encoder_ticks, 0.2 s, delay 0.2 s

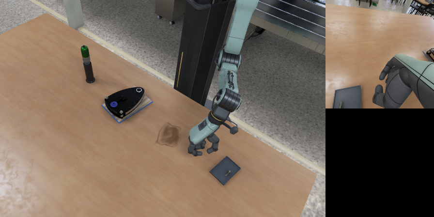R joints 44 11 101 -16 -93 73, 450 -389 60, 33 16 -93, -38 -88 -29, 7, tips 22 38 129, 24 75 131, 8 52 89, -14 48 80. Torso joints 648. Base. Camera 795 -870 998, -52 37 -77, 50 86 7
2545,2175,3194,1870,989,2877,7,22,38,129,24,75,131,8,52,89,-14,48,80,648,0,0,2048

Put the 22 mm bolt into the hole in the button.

2451,2245,3083,1798,904,3117,6,22,38,129,24,75,131,8,52,90,-14,48,79,648,0,0,2048
